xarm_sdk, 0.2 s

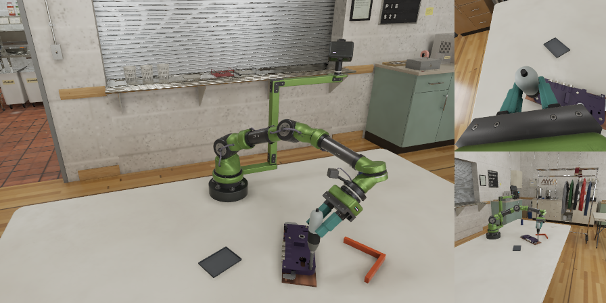R 533 93 172, 2 -77 -64, -100 -1 -2, 35. Camera 1160 -344 725, -88 26 -40, 29 96 -2
arm.set_servo_cartesian([533.4, 92.9, 172.1, -178.0, -49.9, -91.1])
arm.set_gripper_position(314)

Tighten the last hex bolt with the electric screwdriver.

arm.set_servo_cartesian([533.4, 93.4, 168.7, -178.1, -49.5, -91.1])
arm.set_gripper_position(233)
